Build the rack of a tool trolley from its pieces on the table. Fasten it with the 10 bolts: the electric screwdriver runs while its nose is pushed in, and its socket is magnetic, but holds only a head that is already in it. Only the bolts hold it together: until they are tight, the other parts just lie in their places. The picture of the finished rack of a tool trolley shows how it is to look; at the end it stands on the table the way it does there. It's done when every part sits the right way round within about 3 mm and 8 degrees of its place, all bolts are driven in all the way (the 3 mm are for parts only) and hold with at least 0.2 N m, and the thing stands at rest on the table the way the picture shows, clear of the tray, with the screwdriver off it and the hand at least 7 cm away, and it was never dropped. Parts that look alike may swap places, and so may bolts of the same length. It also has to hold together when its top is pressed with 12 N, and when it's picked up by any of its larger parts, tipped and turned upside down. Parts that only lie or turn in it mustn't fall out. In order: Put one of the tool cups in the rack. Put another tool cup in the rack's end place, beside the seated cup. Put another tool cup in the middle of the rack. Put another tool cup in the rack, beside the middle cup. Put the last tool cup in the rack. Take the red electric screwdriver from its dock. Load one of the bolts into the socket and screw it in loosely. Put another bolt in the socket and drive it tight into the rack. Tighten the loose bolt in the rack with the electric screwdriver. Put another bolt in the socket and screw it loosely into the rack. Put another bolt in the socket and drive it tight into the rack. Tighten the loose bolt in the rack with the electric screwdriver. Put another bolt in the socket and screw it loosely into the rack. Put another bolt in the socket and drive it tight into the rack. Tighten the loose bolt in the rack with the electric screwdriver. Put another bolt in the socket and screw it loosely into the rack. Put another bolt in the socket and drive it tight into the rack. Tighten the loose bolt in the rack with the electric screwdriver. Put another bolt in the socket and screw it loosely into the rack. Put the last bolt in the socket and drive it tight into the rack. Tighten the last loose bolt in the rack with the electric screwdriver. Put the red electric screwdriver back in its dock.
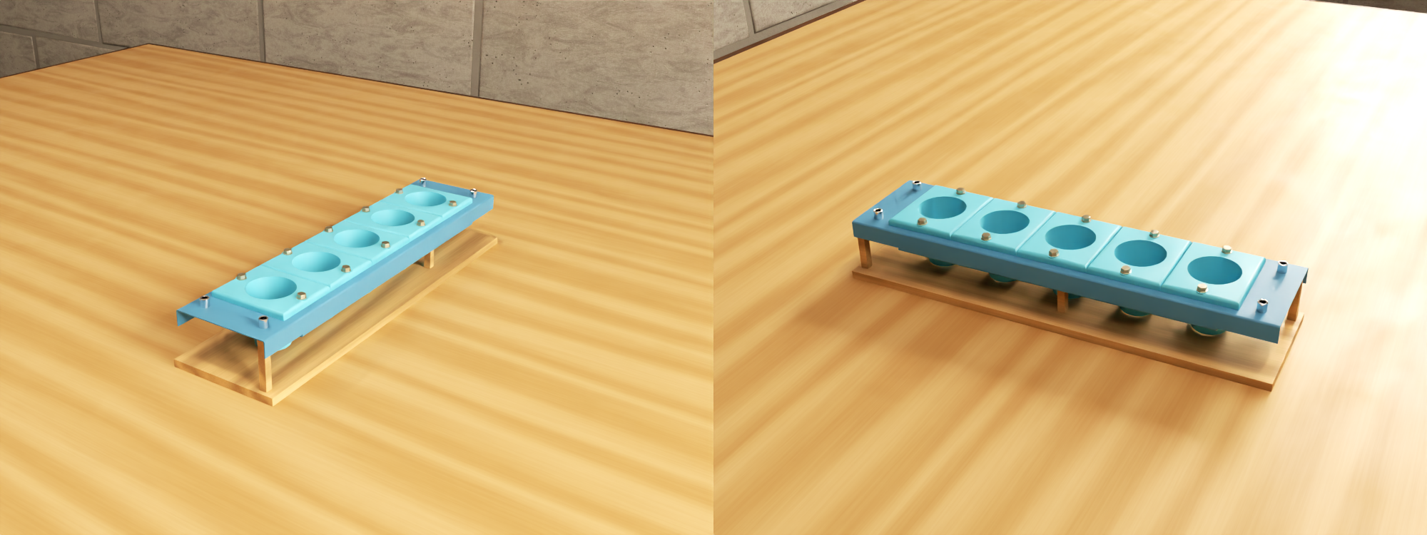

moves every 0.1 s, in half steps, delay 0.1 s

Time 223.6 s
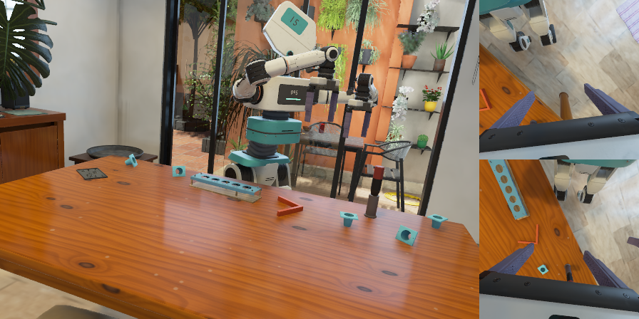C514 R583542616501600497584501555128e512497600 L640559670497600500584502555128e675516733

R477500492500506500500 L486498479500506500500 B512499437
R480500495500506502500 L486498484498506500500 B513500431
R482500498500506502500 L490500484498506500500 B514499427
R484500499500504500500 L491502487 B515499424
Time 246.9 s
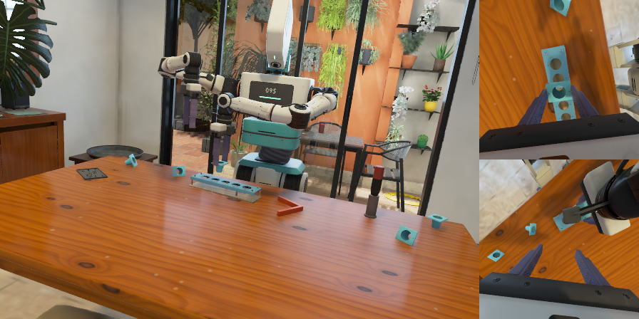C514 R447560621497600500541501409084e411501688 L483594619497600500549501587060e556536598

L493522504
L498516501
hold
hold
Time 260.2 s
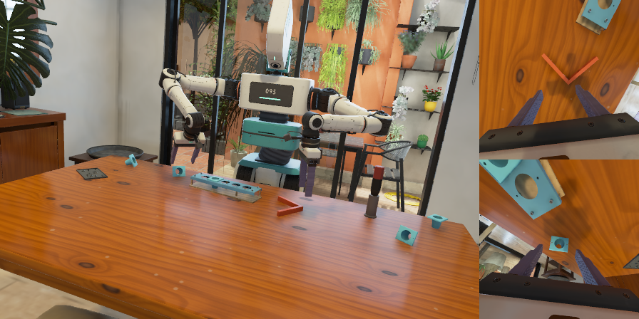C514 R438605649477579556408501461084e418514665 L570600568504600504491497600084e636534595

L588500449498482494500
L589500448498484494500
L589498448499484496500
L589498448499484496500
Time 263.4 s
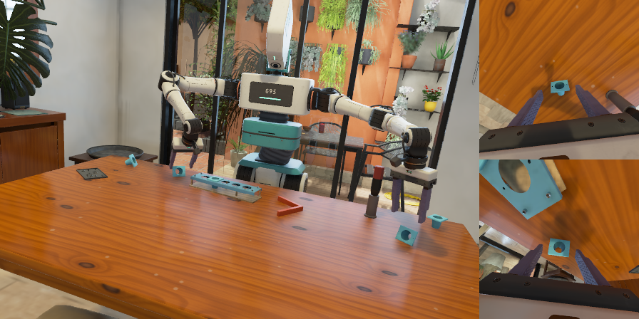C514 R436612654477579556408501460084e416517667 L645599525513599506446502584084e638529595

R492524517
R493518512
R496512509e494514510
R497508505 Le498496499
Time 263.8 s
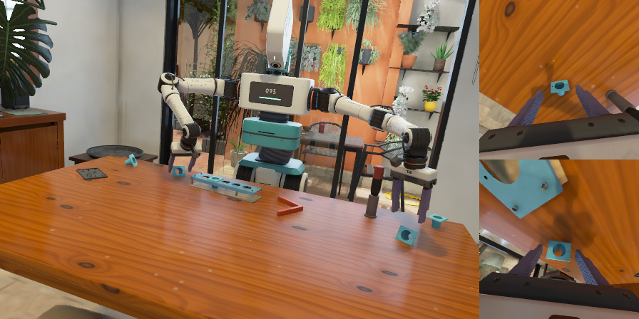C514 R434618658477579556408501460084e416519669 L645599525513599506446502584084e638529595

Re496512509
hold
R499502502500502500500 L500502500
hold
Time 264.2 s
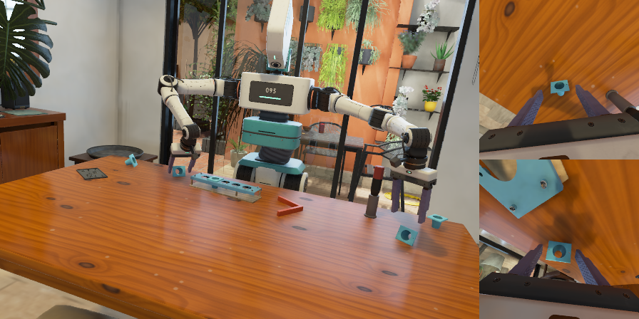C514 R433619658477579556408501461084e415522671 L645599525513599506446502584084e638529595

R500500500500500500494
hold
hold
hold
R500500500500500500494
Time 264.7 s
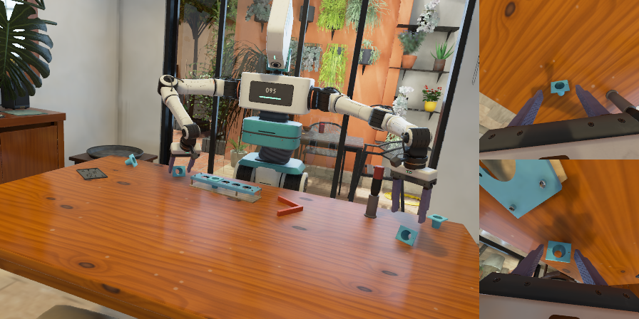C514 R433619658477580556408501461078e415522671 L645599524513599506446502584084e638529595

hold
R500500500500500500494
hold
R500500500500500500494
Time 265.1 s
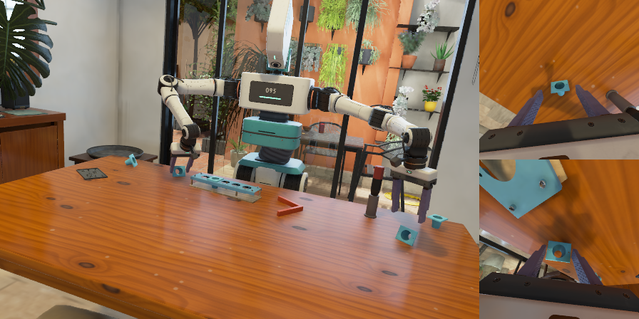C514 R433619658477580556408501461066e415522671 L645599524513599506446502584084e638529595

hold
R500500500500500500494
hold
R500500500500500500494
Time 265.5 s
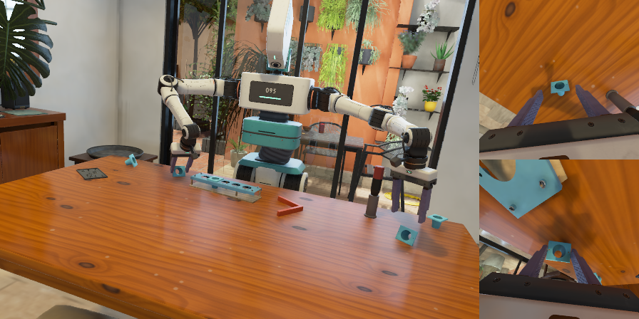C514 R433619658477580556408501461060e415522671 L645599524513599506446502584084e638529595

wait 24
R500498500
R500492500
R502482499
R502468499
R501458498
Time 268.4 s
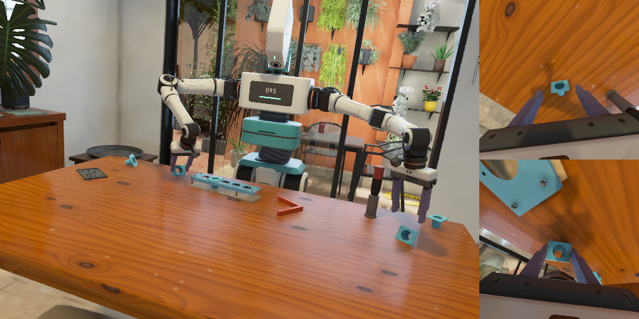C514 R433617658477580556408501461060e414521672 L645599524513599506446502584084e638529595

R505448495496498495500
R514448490492494486500
R525458479485490475500
R537470469478486465500
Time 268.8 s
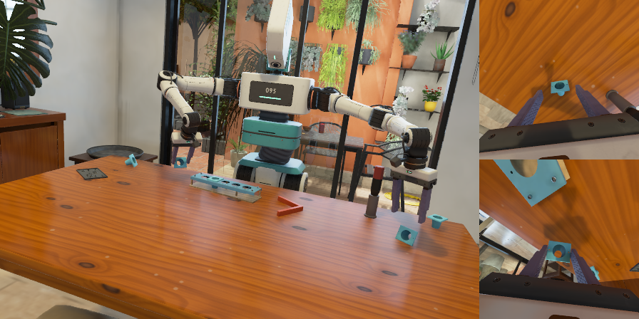C514 R435606657480583552409504459060e412516677 L645599524513599506446502584084e638529595

R547478460471482456500
R552484455466478453500
R553484452462478454500
R555482452459478455500
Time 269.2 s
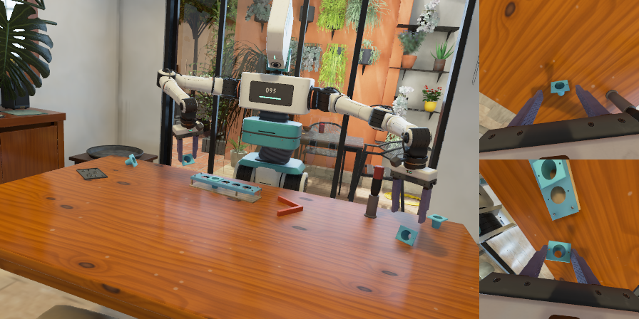C514 R445602648502595532420521444060e409515689 L645599524513599506446502584084e638529595

R555482450453476459500
R555480450452476461500
R553480452451478464500
R550482455452480468500
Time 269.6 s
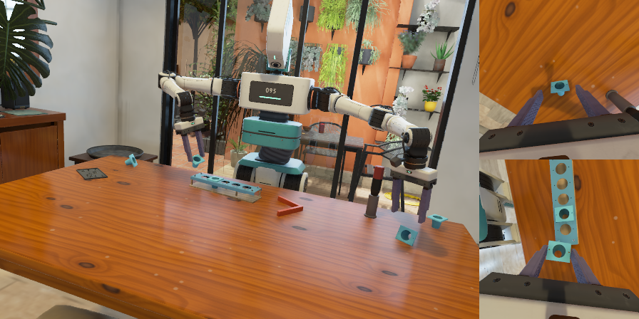C514 R457599636529596502439520423060e408517703 L645599525513599506446502584084e638529595

R541492462458482474500
R531506471466488482500
R518518483478494489500
R509522493490496494500
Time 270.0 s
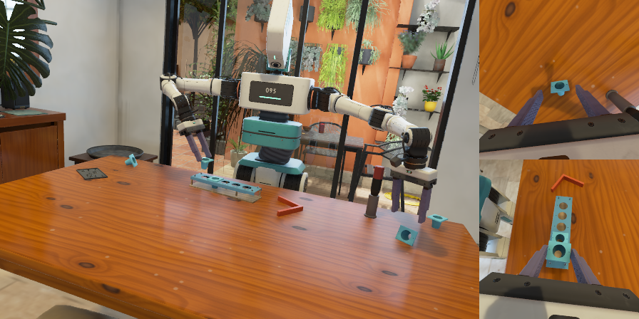C514 R467597626547585478452504412060e408520711 L645599524513599506446502584084e638529595

R504520499
R502514499
hold
hold
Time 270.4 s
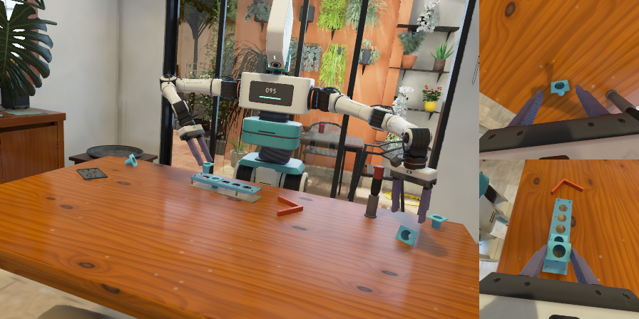C514 R469601625550583475454501411060e408521711 L645599524513599506446502584084e638529595

hold
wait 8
R500504500
R501510502
R499518502501500502500
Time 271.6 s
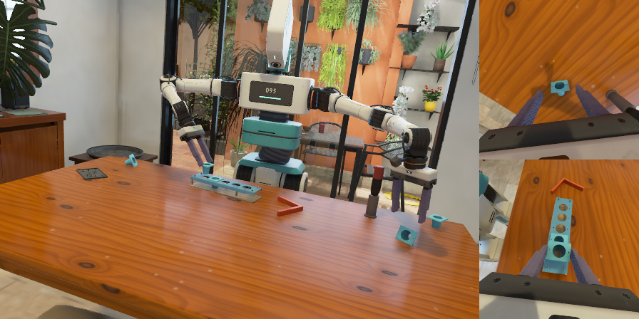C514 R469602625550583476454501411060e408521711 L645599524513599506446502584084e638529595

R499524502
R499530504501500502500
R499532502
R500530500
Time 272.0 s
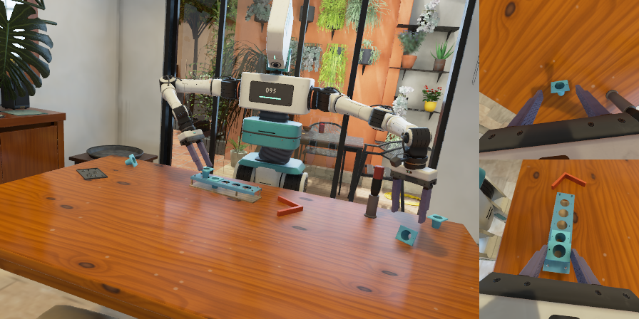C514 R468608626549584476454501411060e408522710 L645599524513599506446502584084e638529595

R500524500
R500518500
R498512501
R498508501e498494492
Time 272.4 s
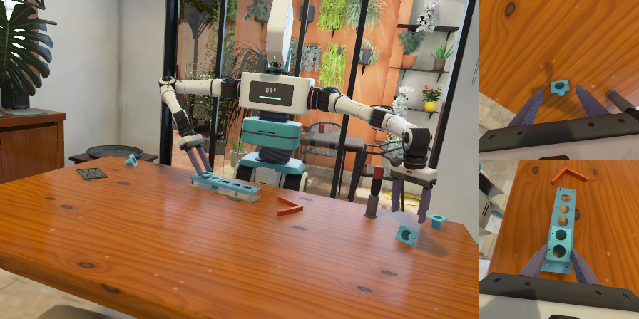C514 R468613626549584476454501411060e408524708 L645599524513599506446502584084e638529595

R500508500 Le499498498
R501506498e501502496
R500506500501500502500
R501506502
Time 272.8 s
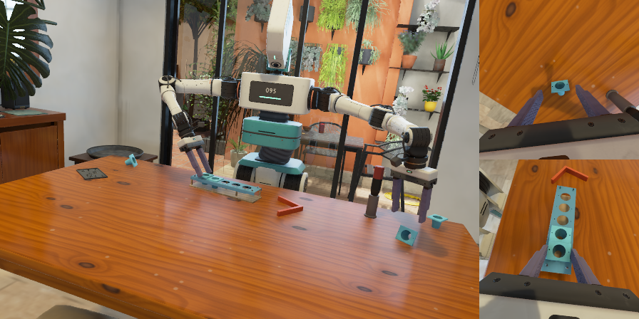C514 R468614626549584476454501411060e408523707 L645599524513599506446502584084e638528595

R502502499
R500504500
hold
hold
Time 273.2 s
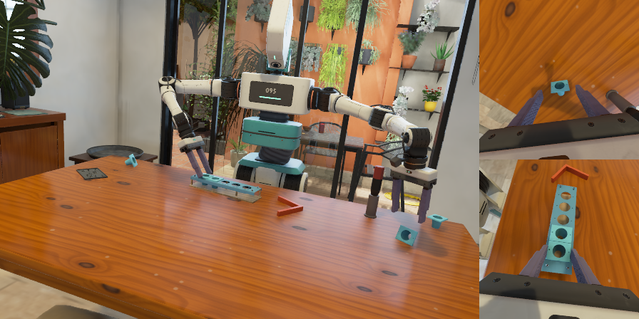C514 R469615626548584476454501411060e408524706 L645599524513599506446502584084e638528595

hold
hold
hold
hold
R500504500500500500516
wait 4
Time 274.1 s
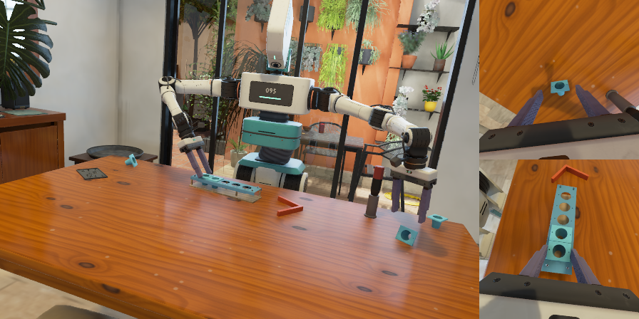C514 R468615626549584476454501411067e408524706 L645599525513599506446502584084e638528595

hold
R500500500
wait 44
L502506501
L502514501
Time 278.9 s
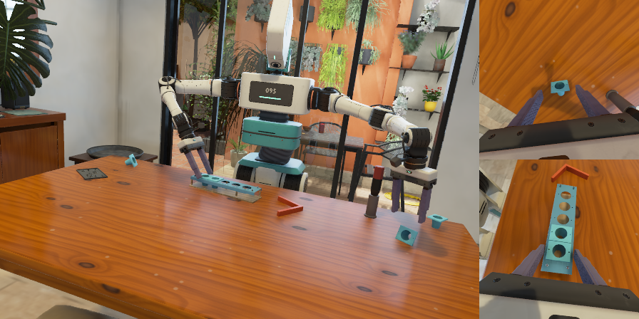C514 R468615626548584476454501411076e408524706 L645599524513599506446502584084e638528595

L505528503500498500500
L505540505
L508546506
L508544506
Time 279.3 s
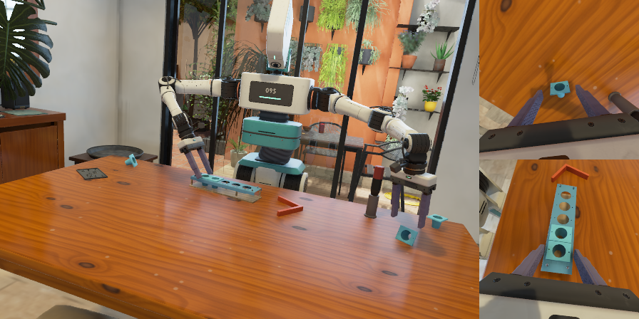C514 R468615626548584476454501411076e408524706 L646605525513599506445502583084e637531595

L505538505
L505532503
L504524501
L502516501
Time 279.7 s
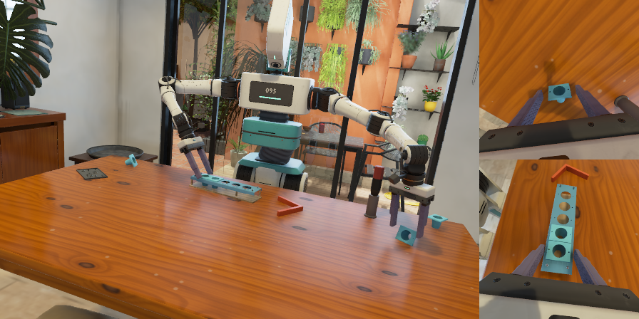C514 R468615626548584476454501411076e408524706 L648614526513599506445502583084e636534595

L501510502
L502506501
hold
hold
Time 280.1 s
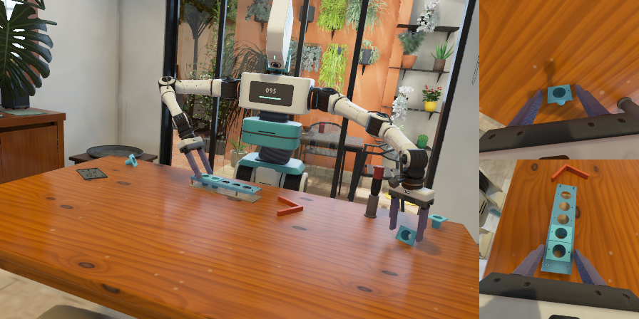C514 R468615626548584476454501411076e408524706 L648616527513599506445502583084e636536595

L500500500500500500494
hold
hold
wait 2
L499500498500500500494
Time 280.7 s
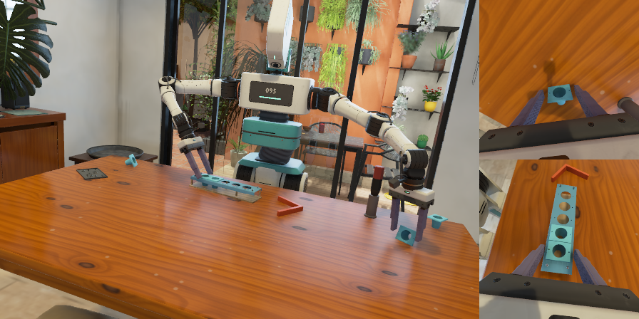C514 R468615626548584476454501411076e408524706 L648616527513599506445502583078e636536595

hold
L500500500500500500494
hold
L500500500500500500494
